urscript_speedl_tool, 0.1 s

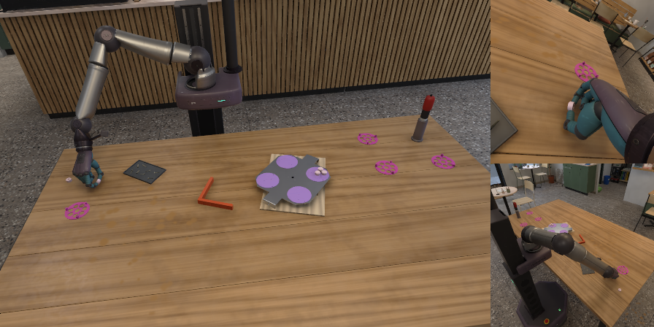R -617 873 995, 23 97 -3, -14 0 -99, 7, tips 18 31 107, 18 61 108, 7 44 66, -10 42 59, -22 40 53. Base. Camera 877, -3 62 78, 100 4 0

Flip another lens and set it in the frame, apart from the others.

speedl(in_tool([0.005, 0.001, 0.006, 0.01, 0.61, 0.00]), a=5)
rq_move(246)
set_thumb([0.000, 0.000, 0.000])
set_index([0.000, 0.000, 0.000])
set_middle([0.000, 0.000, 0.000])
set_ring([0.000, 0.000, 0.000])
set_little([0.000, 0.000, 0.000])
set_base([0.000, 0.000, 0.00])
